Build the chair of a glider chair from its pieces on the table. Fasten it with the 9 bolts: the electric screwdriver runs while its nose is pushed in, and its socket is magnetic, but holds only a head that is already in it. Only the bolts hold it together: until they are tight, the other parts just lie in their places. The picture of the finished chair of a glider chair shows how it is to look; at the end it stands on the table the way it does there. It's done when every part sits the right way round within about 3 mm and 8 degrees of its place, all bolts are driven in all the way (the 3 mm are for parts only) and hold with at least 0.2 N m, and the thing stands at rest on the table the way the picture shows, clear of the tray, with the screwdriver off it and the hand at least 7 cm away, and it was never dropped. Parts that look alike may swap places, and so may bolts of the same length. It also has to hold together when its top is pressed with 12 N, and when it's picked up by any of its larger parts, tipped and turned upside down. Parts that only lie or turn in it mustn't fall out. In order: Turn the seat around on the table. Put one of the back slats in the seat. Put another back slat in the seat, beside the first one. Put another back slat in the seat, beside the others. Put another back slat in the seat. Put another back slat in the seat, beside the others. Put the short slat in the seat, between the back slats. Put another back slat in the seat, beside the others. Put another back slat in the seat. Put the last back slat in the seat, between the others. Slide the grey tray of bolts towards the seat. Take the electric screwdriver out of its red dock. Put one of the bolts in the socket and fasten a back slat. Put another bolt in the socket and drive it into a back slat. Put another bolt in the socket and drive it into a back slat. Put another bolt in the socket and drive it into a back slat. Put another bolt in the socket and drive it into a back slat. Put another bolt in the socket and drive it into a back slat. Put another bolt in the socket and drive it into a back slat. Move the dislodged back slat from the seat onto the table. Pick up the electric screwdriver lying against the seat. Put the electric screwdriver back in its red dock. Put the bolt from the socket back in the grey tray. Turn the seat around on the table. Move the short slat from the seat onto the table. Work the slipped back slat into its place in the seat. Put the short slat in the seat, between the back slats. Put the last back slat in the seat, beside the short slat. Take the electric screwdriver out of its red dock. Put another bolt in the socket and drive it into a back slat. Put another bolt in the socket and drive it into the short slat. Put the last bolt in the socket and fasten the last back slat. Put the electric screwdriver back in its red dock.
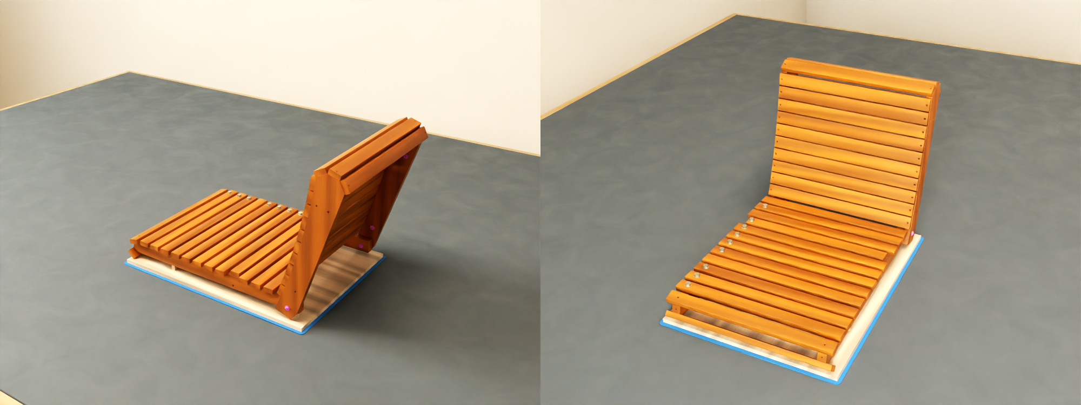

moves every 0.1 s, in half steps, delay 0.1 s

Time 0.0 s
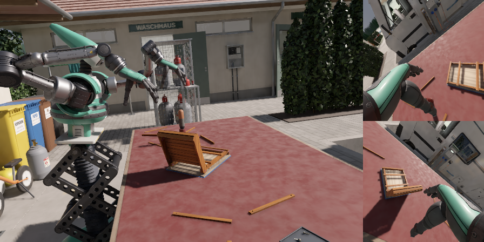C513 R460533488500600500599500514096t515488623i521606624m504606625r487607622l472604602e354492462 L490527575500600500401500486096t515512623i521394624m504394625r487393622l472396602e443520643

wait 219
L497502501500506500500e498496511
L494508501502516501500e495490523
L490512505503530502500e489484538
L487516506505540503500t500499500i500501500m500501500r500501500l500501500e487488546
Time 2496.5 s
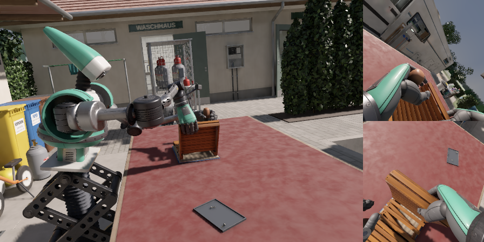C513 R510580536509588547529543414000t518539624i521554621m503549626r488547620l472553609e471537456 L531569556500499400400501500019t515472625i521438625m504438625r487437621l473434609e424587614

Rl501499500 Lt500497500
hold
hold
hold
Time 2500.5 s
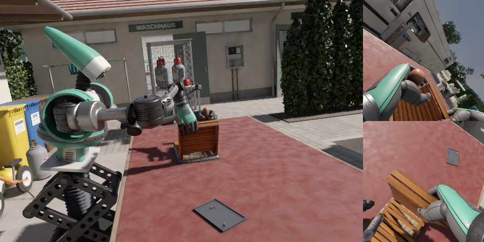C513 R510580536509588546529542414000t518539624i521554621m504549626r489547620l472554609e471537456 L531569556500499400400500500026t514479625i521438625m504438625r487437621l473434609e424587615

hold
hold
L497500491
hold
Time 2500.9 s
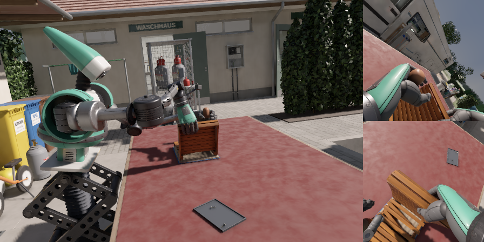C513 R510580536509588546529542414000t519539624i521554621m504549626r489547620l472554609e471537456 L531569556500499400400500500025t514478625i521438625m504438625r487437621l473434609e423587614

hold
hold
hold
hold
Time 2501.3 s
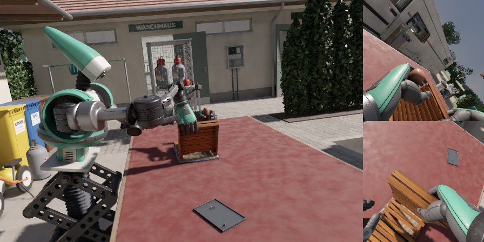C513 R510580536509588547529543414000t519539624i521554621m504549626r489547619l472554609e471537456 L531569556500498400400501500020t515473625i521438625m504438625r487437621l473434609e424587614

hold
hold
hold
hold
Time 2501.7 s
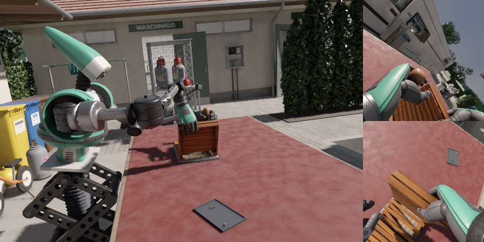C513 R510580536509588546528542414000t519539624i521554621m504549626r489546619l472554609e471537456 L531569556500498400400501500019t515472625i521438625m504438625r487437621l473434609e423587614

hold
hold
hold
hold
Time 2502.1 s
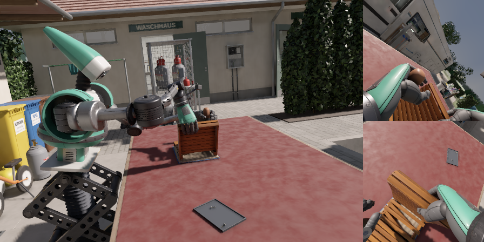C513 R510580536509588546529542414000t519539624i521554621m504549626r489546619l472554609e471537456 L531570556500498400400501500020t515473625i521438625m504438625r487437621l473434609e423587614

hold
hold
hold
hold
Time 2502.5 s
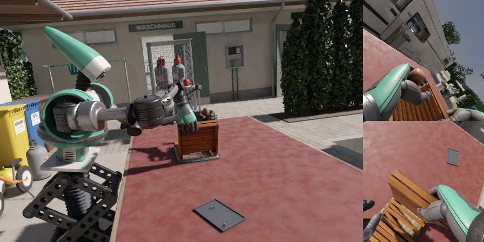C513 R510580536509588546529542414000t519539624i521554621m504549626r489547619l472554609e471537456 L531569556500498400400501500022t515475625i521438625m504438625r487437621l473434609e423587614

hold
hold
hold
hold
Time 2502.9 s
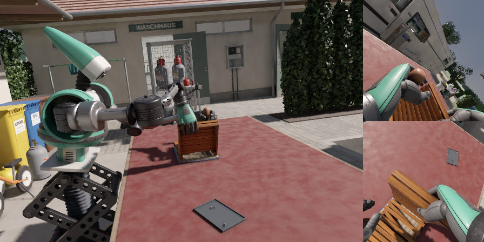C513 R510580536509588546529542414000t519539624i521554621m504549626r489547619l472554609e471537456 L531570556500498400400501500020t515473625i521438625m504438625r487437621l473434609e423587614

hold
hold
hold
hold
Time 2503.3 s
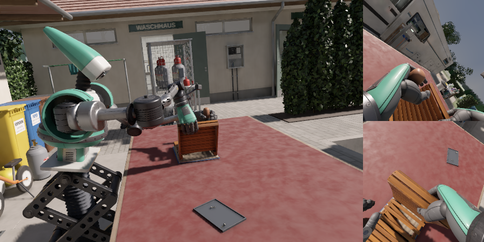C513 R510580536509588547529543414000t519540624i521554621m504549626r489547619l472554609e471537456 L531570556500498400400501500019t515472625i521438625m504438625r487437621l473434609e423587614

hold
hold
hold
hold
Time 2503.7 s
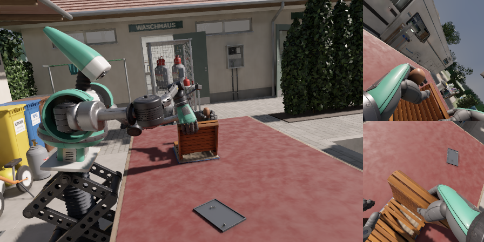C513 R510580536509588547529542414000t519539624i521554621m504549626r489547619l472554609e471537456 L531570556500498400400501500017t515470625i521438625m504438625r487437621l473434609e423587614

hold
hold
hold
hold
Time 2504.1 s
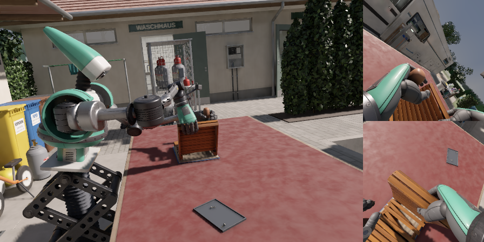C513 R510580536509588546528542414000t519540624i521555621m504549626r489547619l472554609e471537456 L531570556500498400400501500018t515471625i521438625m504438625r487437621l473434609e423587614

hold
hold
hold
hold
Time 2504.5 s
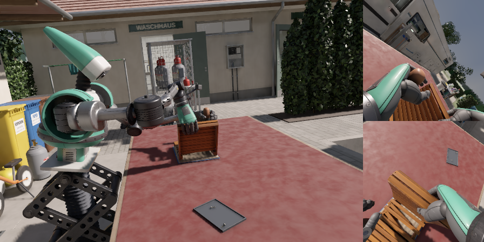C513 R510580536509588546528542414000t519540624i521555621m504549626r489547619l472554609e471537456 L531570556500498400400501500018t515471625i521438625m504438625r487437621l473434609e423587614

hold
hold
hold
hold
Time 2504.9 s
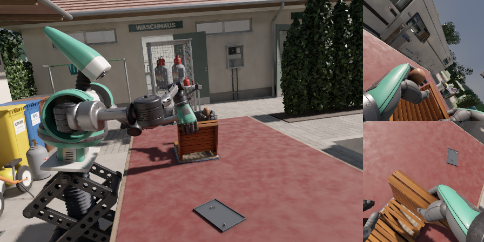C513 R510580536509588546528542414000t519539624i521555621m504549626r489547619l472554609e471537456 L531570556500498400400501500017t515470625i521438625m504438625r487437621l473434609e423587614

hold
hold
hold
hold
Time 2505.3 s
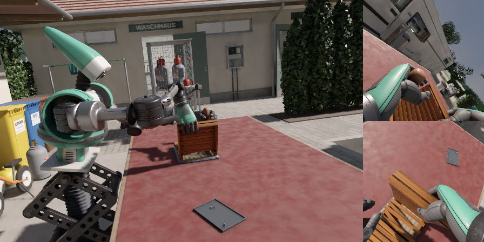C513 R510580536509588547529543414000t519540624i521554621m504549626r489547620l472554609e471537456 L531569556500499400400501500021t515474625i521438625m504438625r487437621l473434609e424587614

hold
L498494489
L502490487
L503488485
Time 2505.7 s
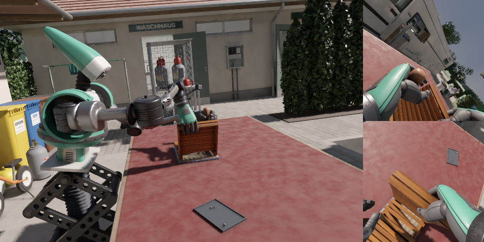C513 R510580536509588546528542414000t519540624i521554621m504549626r489547619l472554609e471537456 L531569556500498400400501500019t515472625i521438625m504438625r487437621l473434609e423587614

L501486484
L499484483
L499484483
hold
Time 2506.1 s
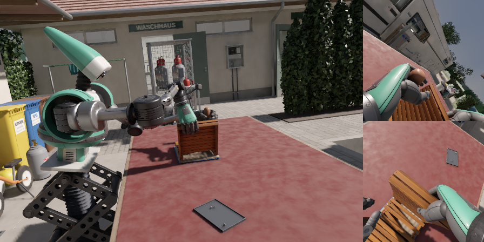C513 R510580535510588546528542414000t519540624i521554621m504549626r489546619l472554609e471537456 L532569555500498400400501500020t514473625i521438625m504438625r487437621l472433609e425587613

hold
hold
Rm501487492
Rm502485492
